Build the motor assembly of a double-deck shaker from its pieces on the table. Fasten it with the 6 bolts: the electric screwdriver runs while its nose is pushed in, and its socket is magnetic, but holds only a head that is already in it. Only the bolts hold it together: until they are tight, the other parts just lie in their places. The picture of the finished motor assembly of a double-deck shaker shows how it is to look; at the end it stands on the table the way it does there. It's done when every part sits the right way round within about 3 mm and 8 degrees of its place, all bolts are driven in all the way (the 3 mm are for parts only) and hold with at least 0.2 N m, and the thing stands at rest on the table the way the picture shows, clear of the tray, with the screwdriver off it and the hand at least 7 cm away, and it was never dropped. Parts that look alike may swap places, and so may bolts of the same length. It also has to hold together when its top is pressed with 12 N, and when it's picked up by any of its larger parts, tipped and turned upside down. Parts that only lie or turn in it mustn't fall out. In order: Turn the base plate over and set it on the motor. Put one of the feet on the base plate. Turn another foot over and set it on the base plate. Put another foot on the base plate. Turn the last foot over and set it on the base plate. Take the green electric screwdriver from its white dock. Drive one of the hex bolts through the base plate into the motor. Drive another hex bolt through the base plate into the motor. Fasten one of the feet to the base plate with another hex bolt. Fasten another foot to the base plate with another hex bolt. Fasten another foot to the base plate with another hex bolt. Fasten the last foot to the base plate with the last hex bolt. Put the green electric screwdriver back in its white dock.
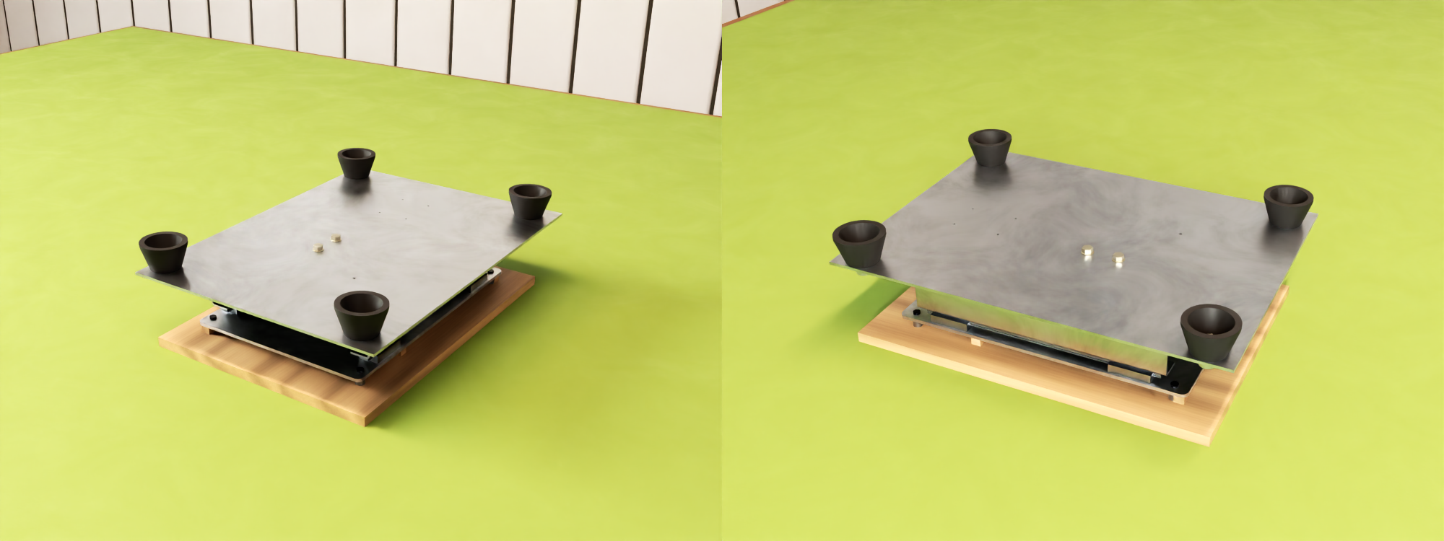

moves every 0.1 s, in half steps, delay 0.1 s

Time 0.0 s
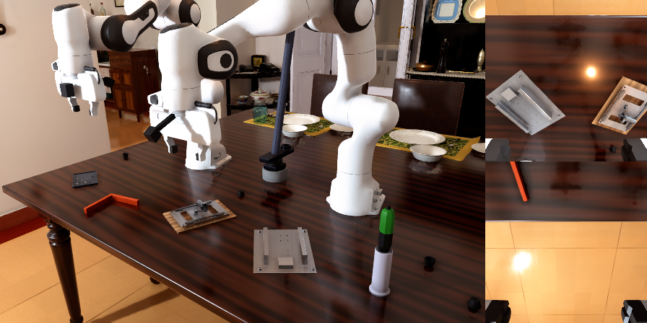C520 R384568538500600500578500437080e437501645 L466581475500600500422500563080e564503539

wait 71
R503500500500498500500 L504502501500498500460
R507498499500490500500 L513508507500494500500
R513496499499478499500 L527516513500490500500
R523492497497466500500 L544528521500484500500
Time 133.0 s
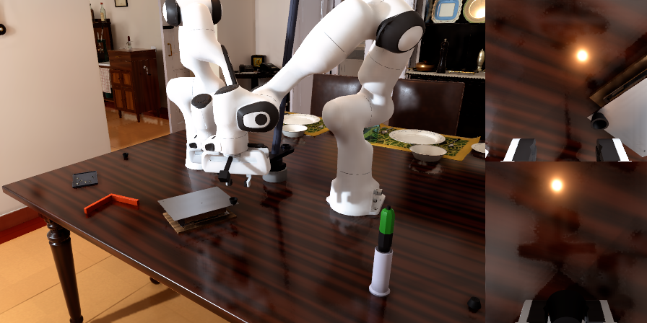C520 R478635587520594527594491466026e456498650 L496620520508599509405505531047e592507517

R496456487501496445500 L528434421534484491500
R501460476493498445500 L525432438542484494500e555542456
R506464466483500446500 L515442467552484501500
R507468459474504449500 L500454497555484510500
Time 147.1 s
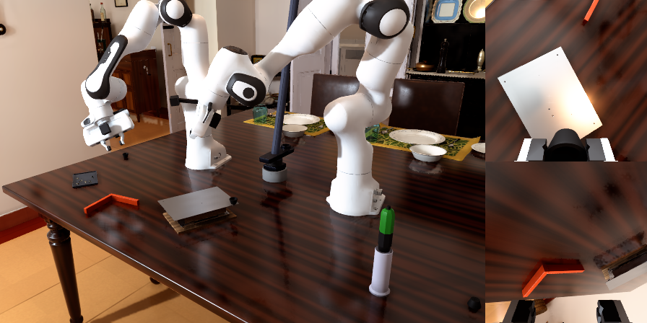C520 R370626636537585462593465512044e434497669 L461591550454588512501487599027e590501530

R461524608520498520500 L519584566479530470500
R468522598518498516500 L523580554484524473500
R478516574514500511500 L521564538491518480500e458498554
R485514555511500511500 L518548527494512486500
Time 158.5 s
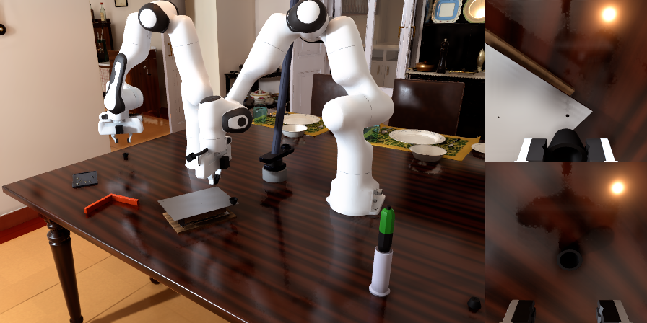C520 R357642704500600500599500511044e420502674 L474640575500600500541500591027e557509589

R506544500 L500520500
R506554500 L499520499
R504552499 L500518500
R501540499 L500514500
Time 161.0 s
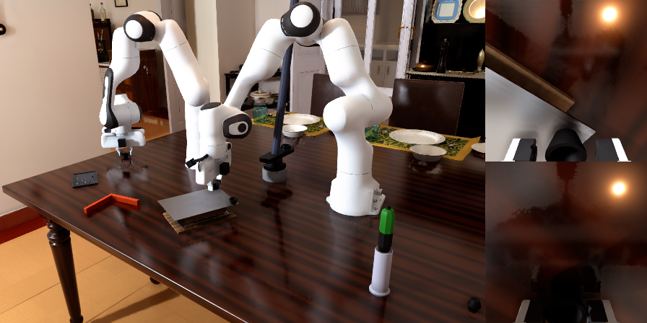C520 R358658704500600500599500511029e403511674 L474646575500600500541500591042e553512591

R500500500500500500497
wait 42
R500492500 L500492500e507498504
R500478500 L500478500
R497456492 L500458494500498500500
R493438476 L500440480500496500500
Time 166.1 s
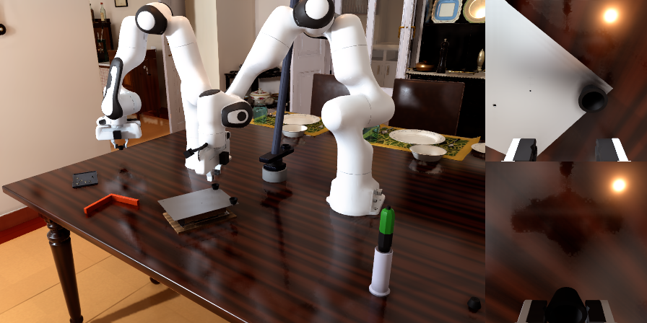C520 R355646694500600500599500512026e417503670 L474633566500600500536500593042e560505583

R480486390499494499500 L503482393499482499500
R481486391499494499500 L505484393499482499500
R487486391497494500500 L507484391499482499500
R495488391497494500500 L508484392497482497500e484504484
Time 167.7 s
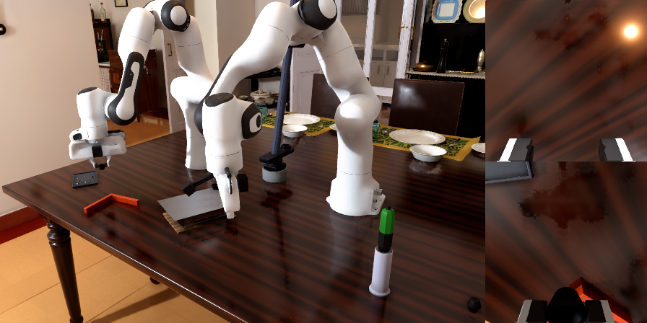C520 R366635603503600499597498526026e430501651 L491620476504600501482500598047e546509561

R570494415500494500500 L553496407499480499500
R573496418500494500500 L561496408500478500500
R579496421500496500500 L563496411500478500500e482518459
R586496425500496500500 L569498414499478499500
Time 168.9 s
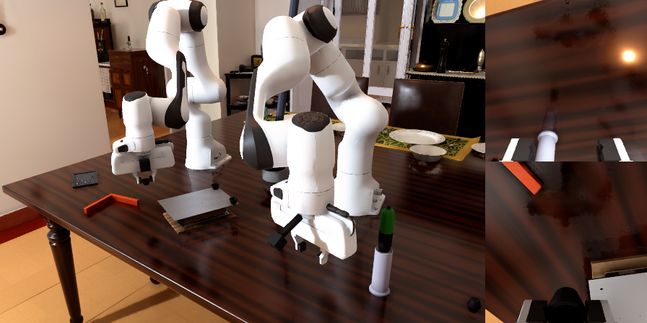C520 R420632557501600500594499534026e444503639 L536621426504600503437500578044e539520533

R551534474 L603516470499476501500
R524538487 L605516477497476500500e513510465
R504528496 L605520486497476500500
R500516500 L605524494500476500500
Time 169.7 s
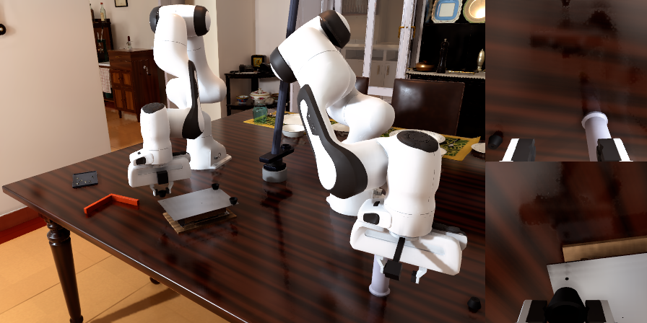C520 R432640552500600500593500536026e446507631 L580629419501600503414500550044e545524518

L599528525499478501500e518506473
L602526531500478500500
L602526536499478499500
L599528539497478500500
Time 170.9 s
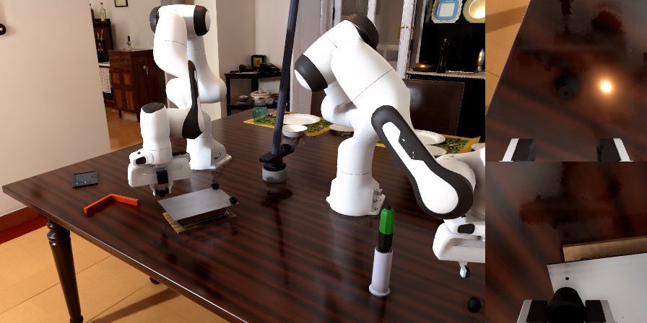C520 R432640552500600500593500536026e446507631 L629642435500600501401500516044e559527504

hold
L500500500500498500500
hold
hold
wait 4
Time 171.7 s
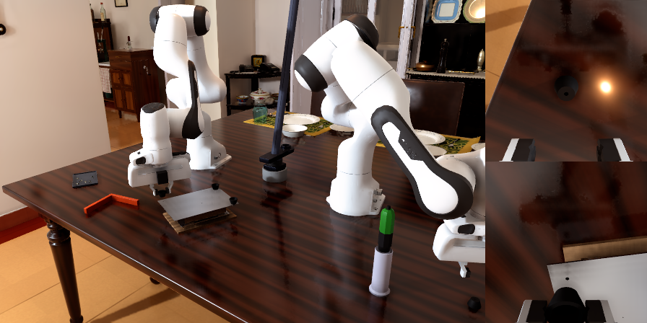C520 R432640552500600500593500536026e446507631 L629642435500600501401500515044e558527504

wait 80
R501502499 L500506500
R501510499 L499520496
R503518500 L499536493
R501522501 L499550493e499534473
R501520501 L500552492
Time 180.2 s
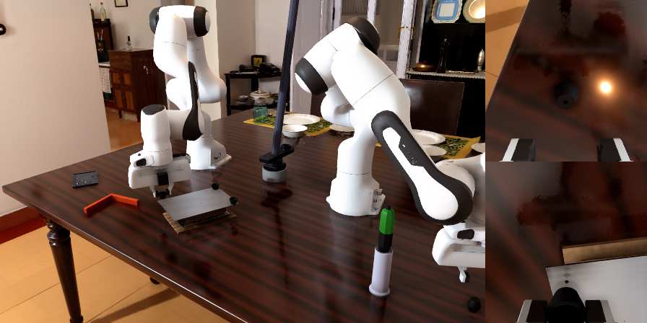C520 R432642551500600500593500536026e446508629 L629646435500600501401500515044e559529502

R500514500 L499546496
R500508500 L500530497
R500504500 L497520500
R500502500500500500515 L501514501
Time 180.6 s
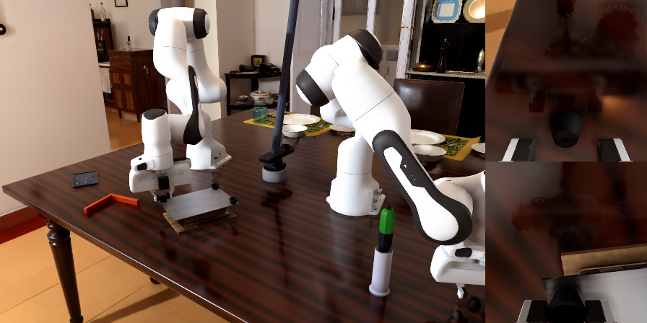C520 R432645551500600500593500536026e446509627 L628656433500600501401500515044e559535497

L500512500
L500512500
L500512500
L501510501
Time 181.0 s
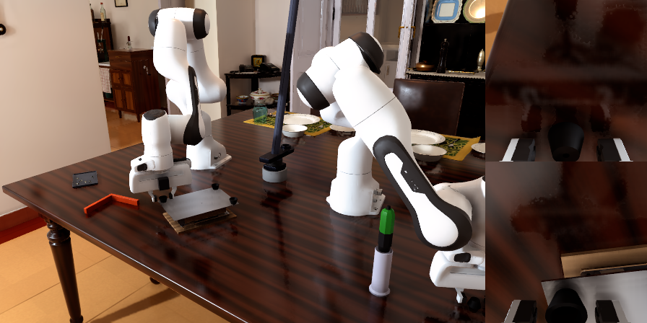C520 R432646551500600500593500536041e446509627 L628659434500600501401500515044e559537496

hold
hold
L500500500500500500497
hold
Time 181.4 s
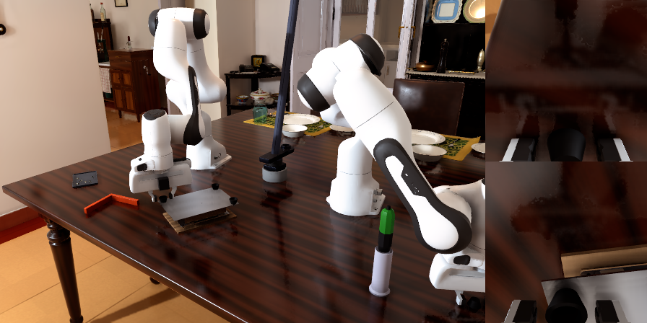C520 R432646551500600500593500536041e446509627 L629660434500600501401500515044e560538495

hold
L500500500500500500497
hold
L500500500500500500497
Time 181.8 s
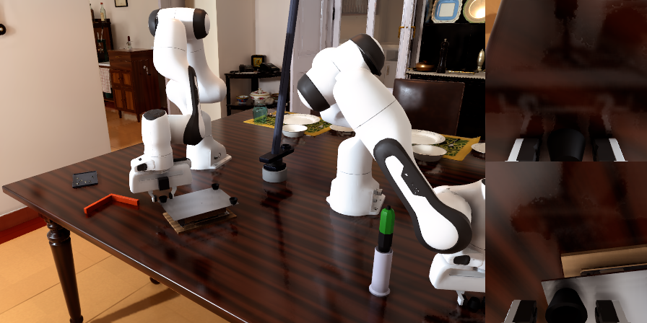C520 R432646551500600500593500536041e446509627 L629660434500600501401500515038e560538495

hold
L500500500500500500497
hold
L500500500500500500497
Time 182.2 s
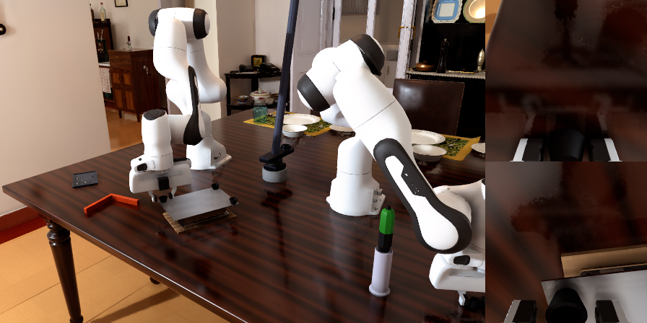C520 R432646551500600500593500536041e446509627 L629660434500600501401500515032e560538495

hold
L500500500500500500497
hold
L500500500500500500497
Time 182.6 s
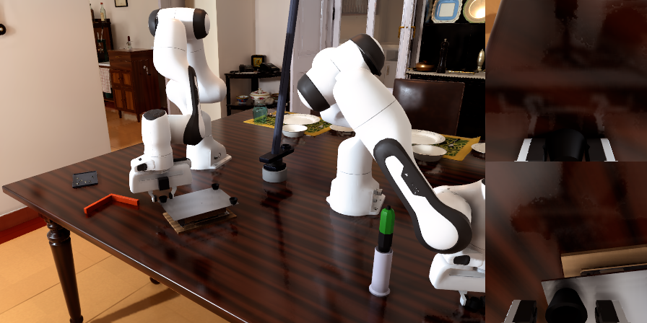C520 R432646551500600500593500536041e446509627 L628660434500600501401500515027e560538495

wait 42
R500492500 L500490500
R500480500 L499476499
R500460503501500496500 L496454499e492474523
R503440511504502493500 L487432501500500503500
R506434525510506482500 L470416504501500507500
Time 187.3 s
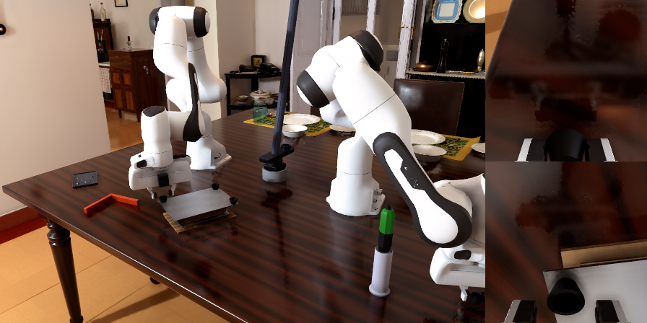C520 R432642552501600501593499536041e446507630 L628655434500600500401500515027e559535497

R511446545517508466500 L448412507503496511500e490438558
R516458555518510453505 L432414509506496514500
R526462551513512448500 L428412507506496514500
R533464538506512446500 L428412507506496514500e504444569
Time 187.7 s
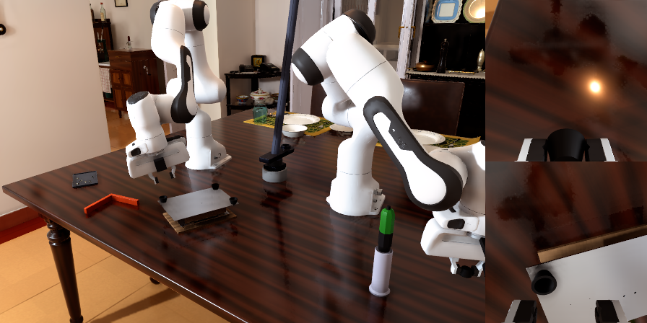C520 R434630560523597509592476529042e445502641 L619637435493600501401492513027e557522509

R540468525500512446497 L425412507506496517500
R544470513494512446500 L426412509506496517500e513454566
R542470503487512448500 L428412510506496517500
R535470490480514449500 L424416512507498516500
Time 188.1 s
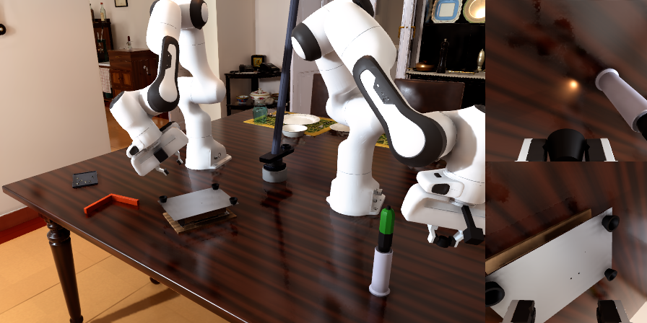C520 R442623566558582505579443522043e443500646 L604619436481598504402481510027e559510524

R532472479473516453500 L424418514507496518500e510472558
R525474469470518456500 L417424516507496518500
R520474463466520461500 L412426517509496520500
R508476458463522463500 L410432520511498520500
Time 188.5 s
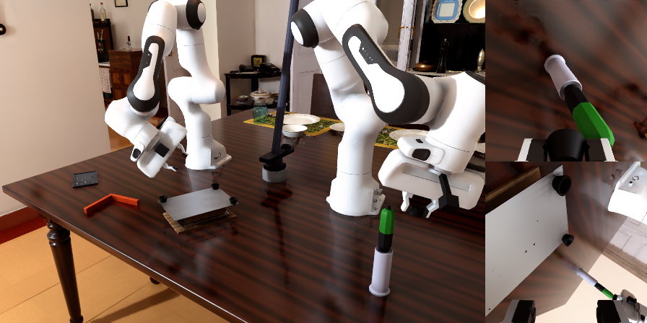C520 R449617562581557486559424527043e441501645 L588602439470595506405469505027e561504538

R503478455462524468500 L407436523511498520500
R493480453460526472500 L404442526511498520500
R486480452458528475500 L401446529511498520500
R480482452459528479500 L400450530511498520500
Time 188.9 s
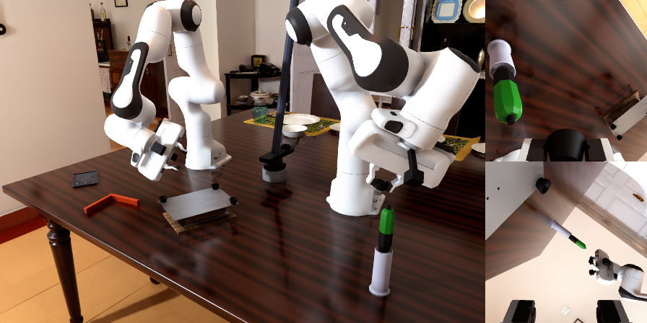C520 R450612553587530460546421540043e437503641 L568588444457590512410457501027e558503547

R479484456463526480500 L398454534513498521500
R482488465470522485500 L398458537513498521500
R484494476480516489500 L398462540514498523500
R491494486487510493500 L398464543516498521500
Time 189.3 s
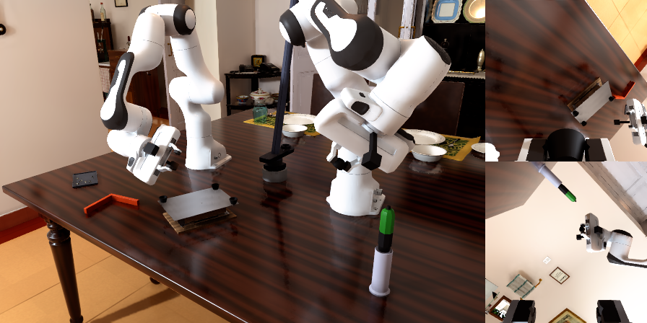C520 R446609544580506441544427553043e433506636 L548579451445582518417445495027e554504555

L400466547516500521500
R499500499 L398470551516500521500
L400474553517500520500
L400478555517500520500
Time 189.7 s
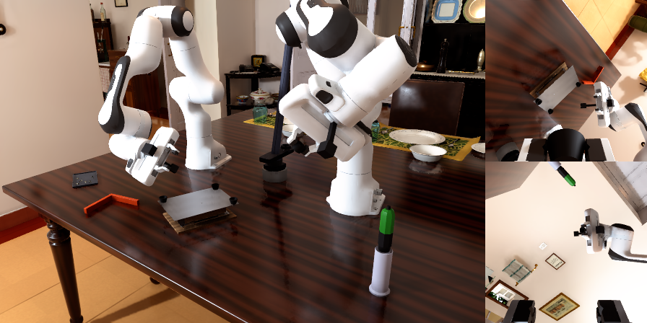C520 R445608542578500437544429555043e432507635 L527572461434570525426434487027e552505563

L400482558517502520500
L403488564518502518500
L405492567518502518500
L408496570518502518500e510500530
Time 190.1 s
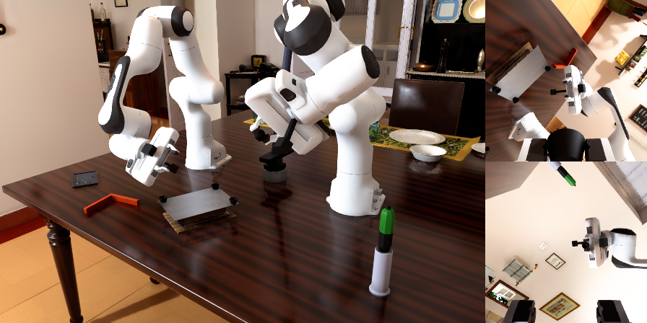C520 R445608542578500437544429555043e432507635 L506568473425557534435428478027e552506570

L413502574521504518500
L414508578521504518500
L415514579520504517500
L421524579520504517500
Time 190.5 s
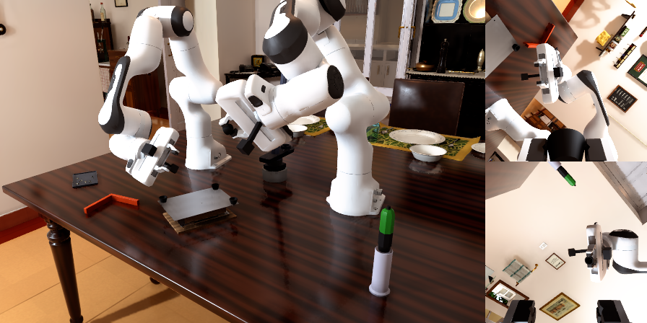C520 R445608542578500437544429555043e432507635 L488568488420542543443424469027e554506575

L430536579521506515500
L435548579521506513500
L442556578520506511500
L449566574517506511500
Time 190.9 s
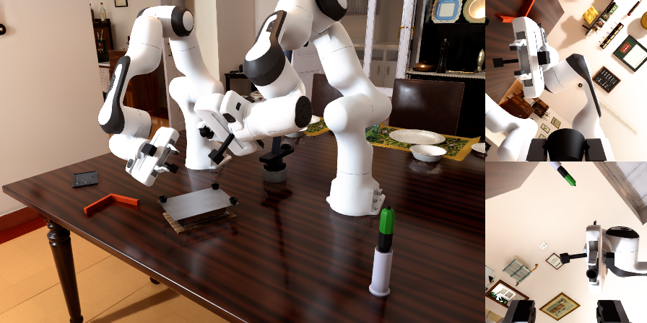C520 R445608542578500437544429555043e432507635 L473575504418526551450424459027e555505575

L456574569517506511500
L461578568517506508500e460518475
L462578569517506508500
L465578567516506507500e429546506
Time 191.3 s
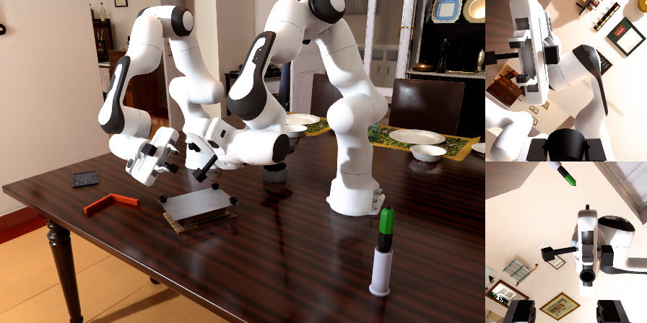C520 R445608542578500437545429555043e432507635 L463590519419512558454425452027e552506568

L466574559514506506500
L473562550511506506500
L483544534510502504500
L490526518506500503500
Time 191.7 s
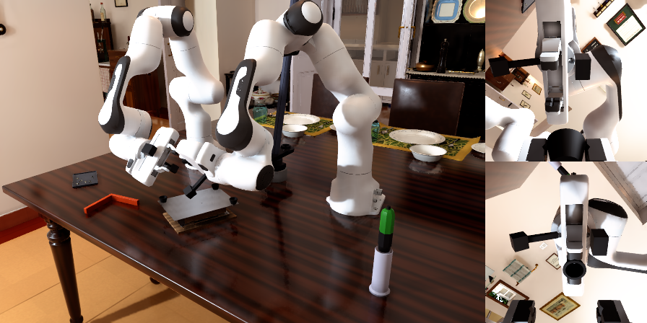C520 R445608542578500437544429555043e432507635 L456604532422502563455428447027e539516569

L494512509
L499504501
hold
hold
hold
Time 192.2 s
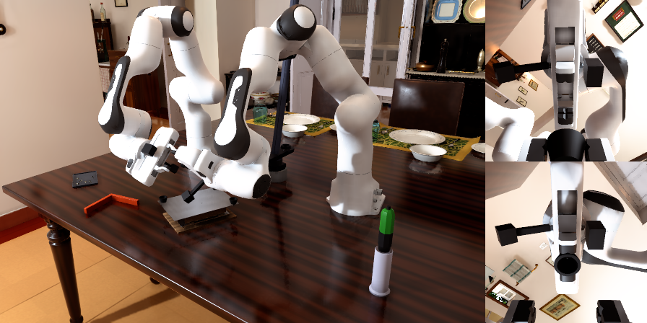C520 R445608542578500437544429555043e432507635 L455608535422499563456429445027e536518569

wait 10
R504500496
R513500490
R523498483
R531498477
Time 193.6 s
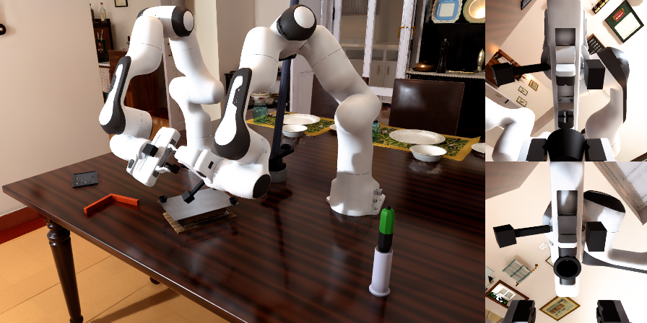C520 R447608541578500437544429555043e432507634 L455608535422500563456429445027e536518569

R534498474
R530500476
R523498480
R521500484
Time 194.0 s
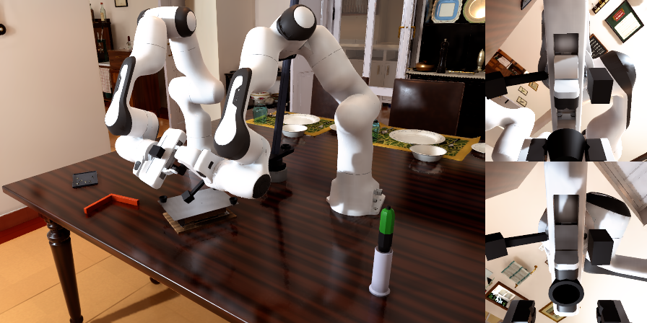C520 R453608536578500437544429555043e434508632 L455608535422500563456429445027e536518569

R517500486
hold
R501500499
R500500503500500500497
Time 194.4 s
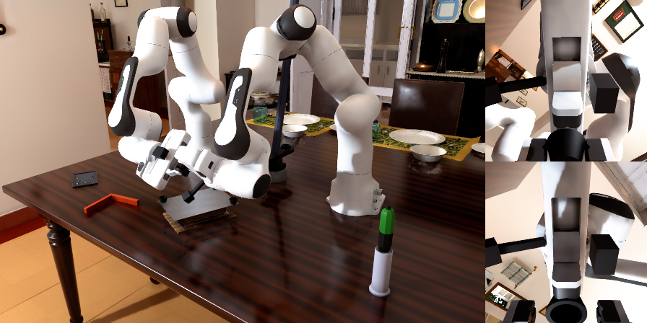C520 R456608534578500437544429555043e434509631 L455608535422500563456429445027e536518569

R500500500
R500500500
R500500500500500500497
hold
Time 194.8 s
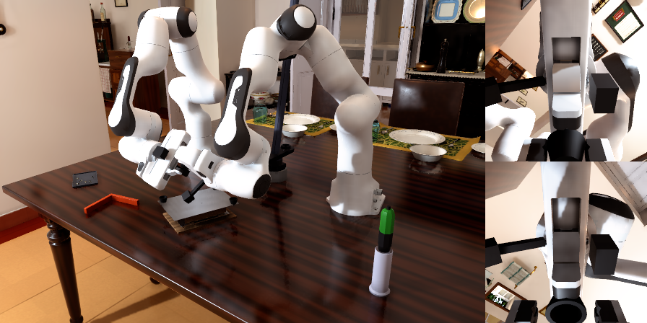C520 R456608534578500437544429555038e434509631 L455608535422500563456429445027e536518569

R500500500500500500497
hold
R500500500500500500497
hold
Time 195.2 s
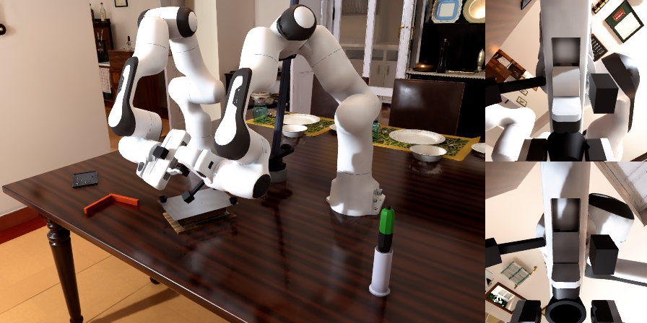C520 R456608534578500437544429555032e434509631 L455608535422500563456429445027e536518569

R500500500500500500497
hold
R500500500500500500497
hold
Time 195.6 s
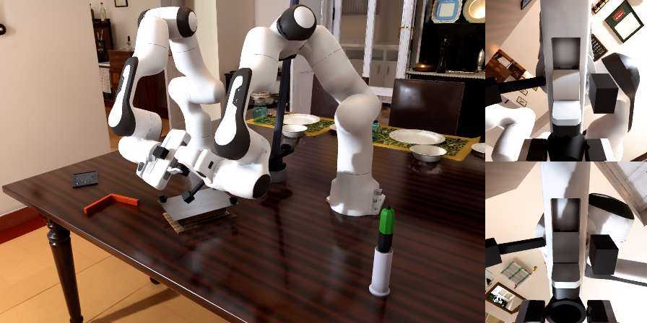C520 R456608534578500437544429555027e434509631 L455608535422499563456429445027e536518569

R500500500500500500497
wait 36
L500500500500500500517
hold
hold
hold
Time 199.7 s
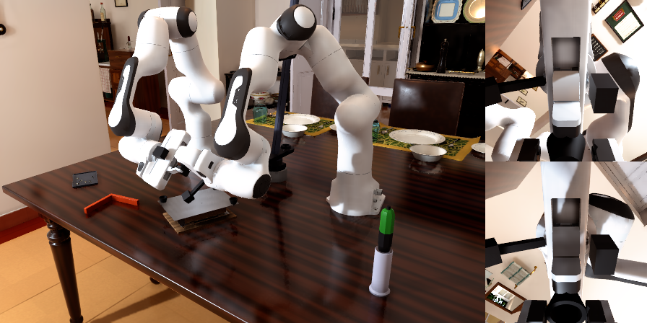C520 R456608534578500437544429555027e434509631 L455608535422500563456429445043e536518569

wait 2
R499500501 L501500499
R489500509 L511500491
R477500520501498501500 L524500482e496502496
R468502535503494506500 L542500466501500499500
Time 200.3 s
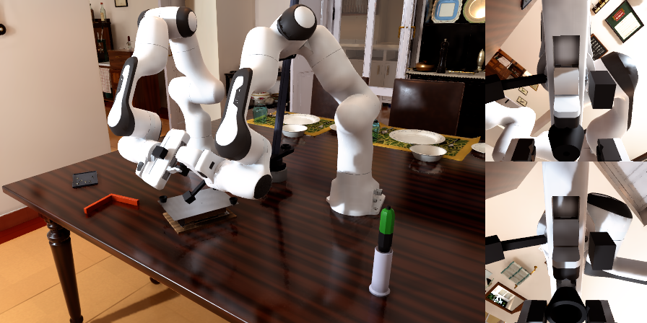C520 R454608535578500437544429555027e434508631 L456608533422500563456429445044e536518569

R468504544503486511500 L558498456504502493500
R490510541503474523500 L575490450510504479500e515482479
R517516531504462533500 L586480456517508463506
R530518524507456538500 L593474460520510455500e538466490
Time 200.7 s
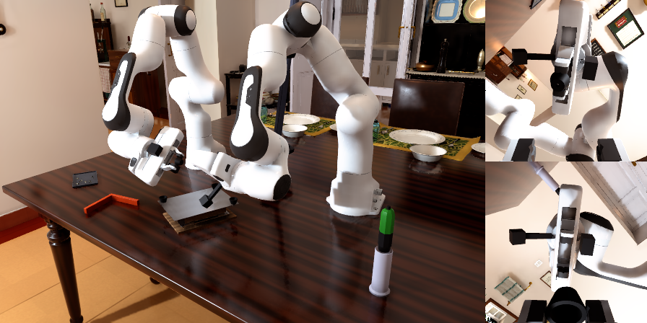C520 R451609543585511448545433559027e433507635 L470607525423505564448437442044e537516565

R527520521506456540500 L595474456517510452500
R520520520504458541500 L596478457511510455500e525482497
R514520517502458541500 L595478453504510459500
R504518510500458542500 L595480453498512462500e503498503
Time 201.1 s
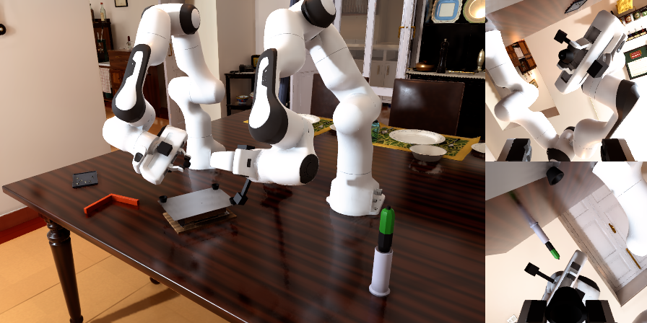C520 R455614548590537476543443570027e437505636 L490602515431522569428465440050e545510564

R499520507497458542500 L593480449494510463500
R492520500494458542500 L590484446489508466500
R490522496492458542500 L588486440484508470500e486510497
R487522487490460541500 L586488436482506470500
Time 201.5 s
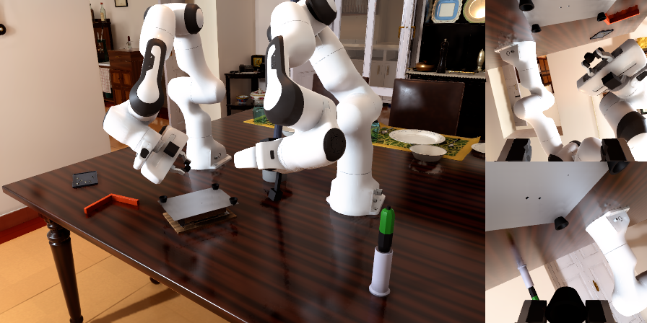C520 R454618549578562500534457584027e440505635 L509598504443542571418481446050e545510565

R486522480487460541500 L586490433479504470500
R484524473487460541500 L586494433474502472500
R484524468486460540500 L586494430473500473500
R486524460483458540500 L585494429470498473500
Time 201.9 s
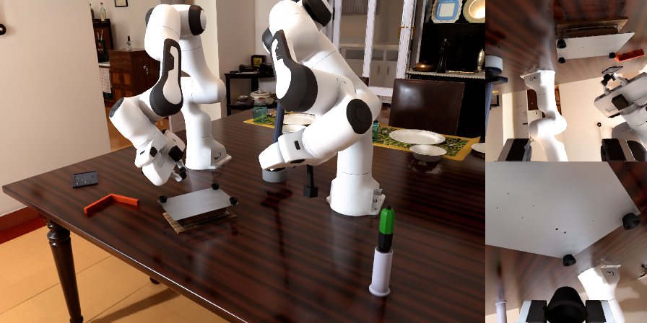C520 R451623545555582513518473594027e442507632 L527596491455564563414490449050e542512564

R489524455482458538500 L585496429470498473500e472524494
R494524449479458535500e525516474 L585498429469496472500
R496524445477458534500 L585498429466494472500
R503522441476458535500 L586496430466494472500
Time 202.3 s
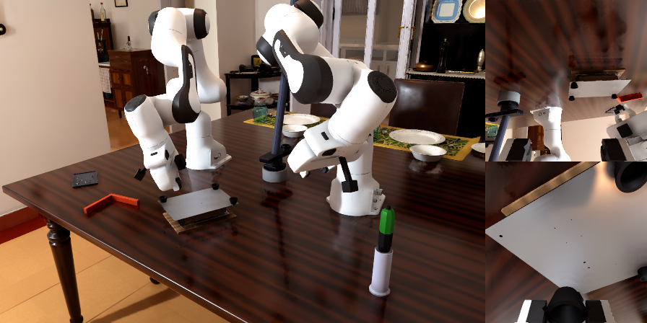C520 R448627535528595513493488599027e446510626 L545595476467583546414495448050e537517562

R504526439477460534500 L589496430466494472500
R507536445479466530500 L590496432465492470500
R504546459483474523500 L589496433462492470500
R504548476490484513500 L583496439465492473500
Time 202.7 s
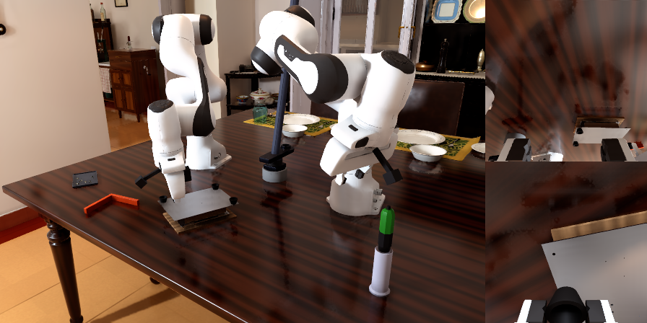C520 R448634524504600503469498595027e450514620 L563594462484596522417499445050e531522560

R503540492 L573498446469494475500
R501524499 L555500459477494480500
L535500473483496486500e482524493
L520500486
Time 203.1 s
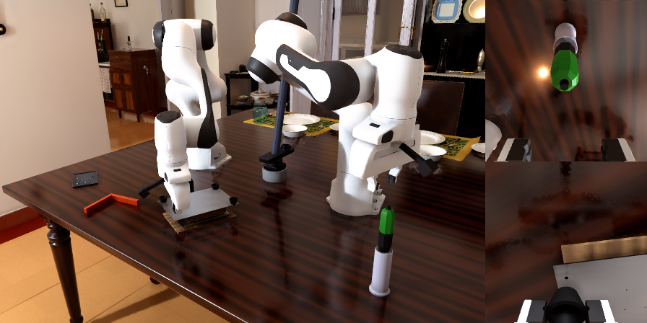C520 R449640521500600501464499593027e451519615 L577594452498600503419500441050e527527558

hold
hold
hold
hold
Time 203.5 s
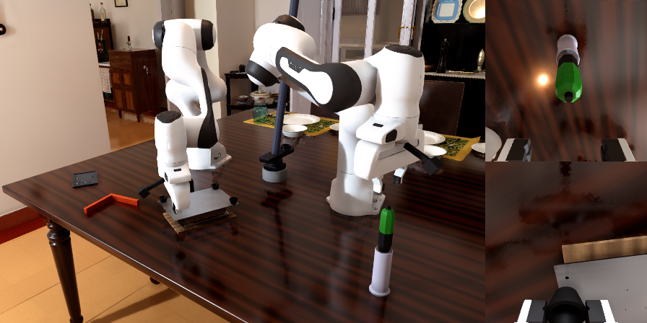C520 R449640521500600500464500593027e451519615 L579594451500600501419500441050e525529557

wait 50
R500504500
R500510503
R500518503
R499518501
